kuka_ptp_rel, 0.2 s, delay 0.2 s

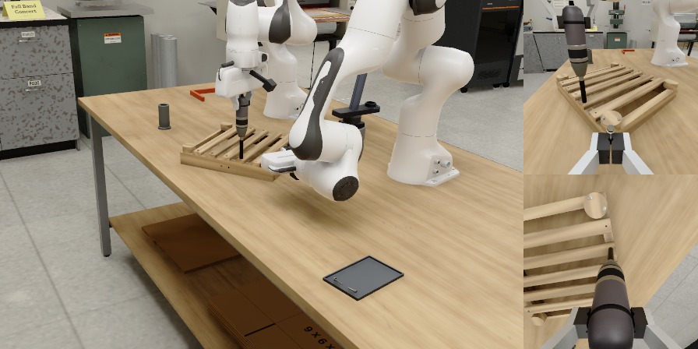R joints 31 26 17 102 -9 54 -62, 509 115 218, 0 0 -100, 91 41 0, 35. L joints -26 32 8 133 65 92 16, 461 283 122, -9 -100 -1, -100 9 0, 2. Camera 1286 1488 658, -49 -79 -38, -86 52 3

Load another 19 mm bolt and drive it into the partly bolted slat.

R: PTP_REL {A1 -0.09, A2 -0.15, A3 0.13, A4 -0.64, A5 -0.01, A6 1.04, A7 -0.59}
R: GRIP(0.0)
L: GRIP(0.0)
